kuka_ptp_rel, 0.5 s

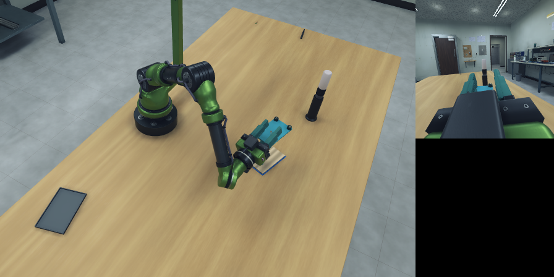R joints 23 52 -5 95 30 151 144, 458 1 963, 23 93 29, 95 -27 13, 41. Camera 613 -773 1724, -30 61 -74, 87 48 4

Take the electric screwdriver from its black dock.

PTP_REL {A1 -0.45, A2 -3.90, A3 4.65, A4 -4.61, A5 -6.37, A6 -5.00, A7 -7.41}
GRIP(59.6)
